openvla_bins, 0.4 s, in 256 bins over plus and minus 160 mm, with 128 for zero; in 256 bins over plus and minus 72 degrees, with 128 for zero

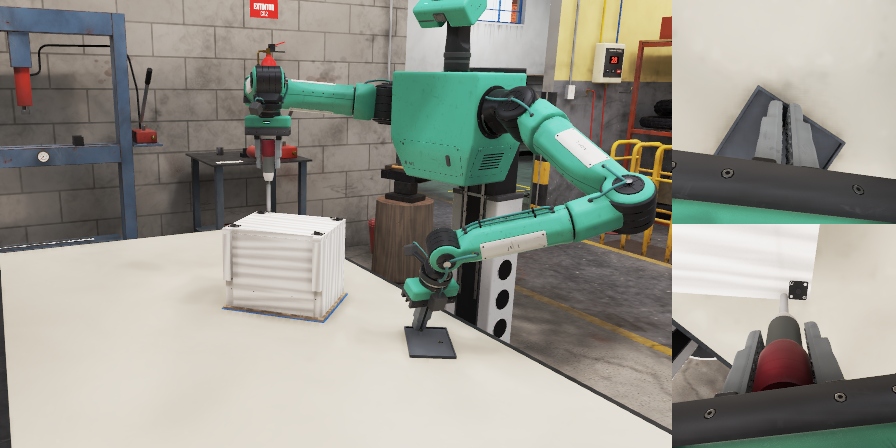R -173 -155 1576, -2 97 23, -100 -3 4, 36. L 187 223 1378, -16 81 56, 93 -7 37, 5. Base. Camera 559, 2 -97 -24

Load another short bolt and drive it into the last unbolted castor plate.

128 129 128 128 128 128 62 128 128 128 128 128 128 17 128 128 128
